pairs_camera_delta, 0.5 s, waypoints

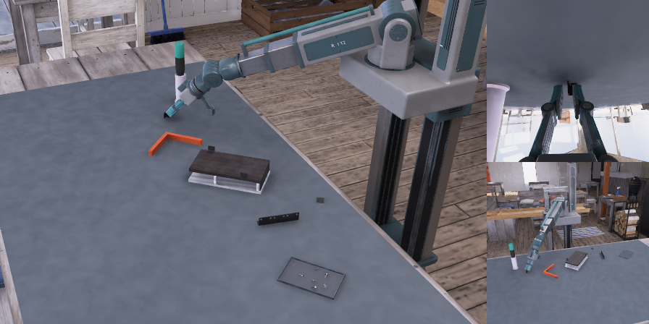R -253 -183 2274, -66 50 56, -31 49 -81, 15. Base. Camera 1097, 2 -84 -54

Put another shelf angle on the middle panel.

position x=-1 y=+1 z=+1 rotation rx=+0.0 ry=-0.1 rz=-0.1 grip=-15
